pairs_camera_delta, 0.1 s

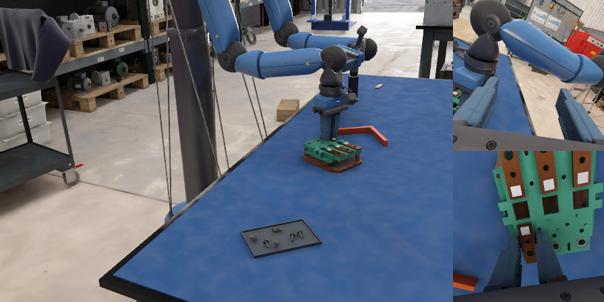R 303 -47 1350, 4 92 39, -82 25 -51, 22. L 320 -274 1429, -71 33 -62, -70 -44 56, 76. Base. Camera 559, -6 -92 -39

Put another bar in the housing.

R: position x=-1 y=-2 z=-1 rotation rx=-0.1 ry=+0.1 rz=-0.1 grip=+9 | L: position x=+0 y=+0 z=+0 | base forward=+0 left=+0 turn_left=+0.0
